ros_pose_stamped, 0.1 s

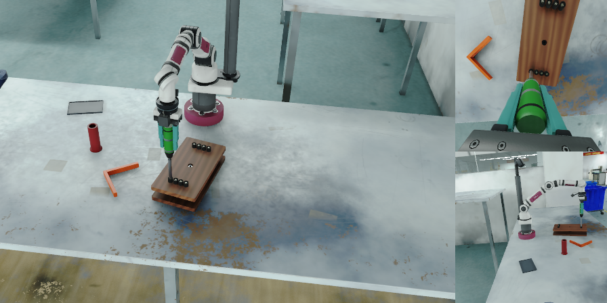R 519 -41 224, 0 0 -100, 17 99 0, 33. Camera 1758 244 1191, -79 -6 -62, -11 99 4
pose: {position: {x: 0.5193, y: -0.0409, z: 0.2237}, orientation: {x: 0.085, y: 0.996, z: -0.001, w: 0.002}}
gripper: {position: 0.0333}

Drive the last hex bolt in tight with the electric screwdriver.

pose: {position: {x: 0.5193, y: -0.0409, z: 0.2204}, orientation: {x: 0.085, y: 0.996, z: 0.000, w: 0.002}}
gripper: {position: 0.0000}
